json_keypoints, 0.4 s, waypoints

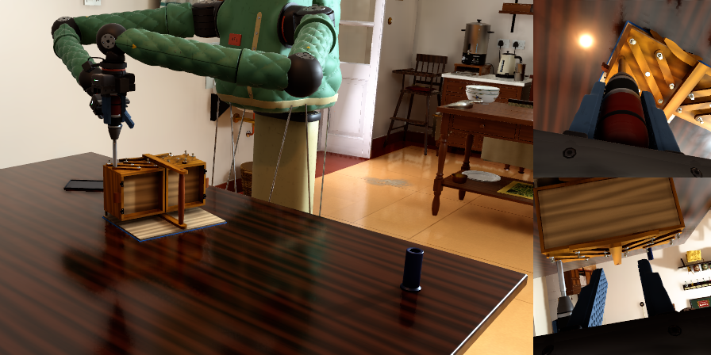R 673 -46 238, 8 83 -56, -99 10 0, 33. L 839 105 299, 0 0 -100, -100 0 0, 35. Camera 1955 1449 631, -78 -57 -27, -60 80 5
{"right": {"points": [662.9, -145.2, 304.4, 699.6, -48.7, 237.7, 646.5, -43.3, 237.7]}, "left": {"points": [839.2, 105.4, 418.7, 811.6, 104.9, 298.7, 866.9, 104.9, 298.8]}}

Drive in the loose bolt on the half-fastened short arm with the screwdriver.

{"right": {"points": [664.3, -144.8, 304.8, 699.9, -48.3, 237.4, 646.7, -43.4, 237.5]}, "left": {"points": [839.5, 104.9, 415.7, 816.6, 105.0, 295.8, 862.0, 105.0, 295.7]}}
